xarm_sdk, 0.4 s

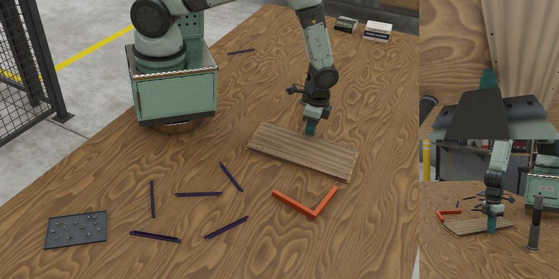R 202 412 15, 0 0 -100, 76 -65 0, 0. Camera 1068 -148 809, -74 19 -65, 24 97 1
arm.set_servo_cartesian([201.9, 411.8, 15.4, -179.9, 0.0, 49.3])
arm.set_gripper_position(0)

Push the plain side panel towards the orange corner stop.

arm.set_servo_cartesian([205.1, 408.2, 15.4, -180.0, 0.1, 49.3])
